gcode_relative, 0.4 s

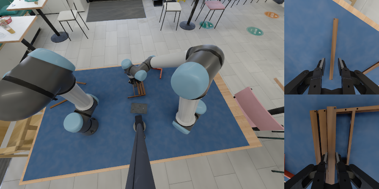R 395 -23 61, 0 -23 -97, -4 97 -23, 18. L 317 680 120, 0 0 -100, 88 47 0, 34. Camera -99 -8 843, 43 -6 -90, -13 -99 0

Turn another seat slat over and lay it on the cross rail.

T1 G91 G1 X-1.2 Y-0.3 Z-6.3 A0.0 B0.0 C0.5 S7.7
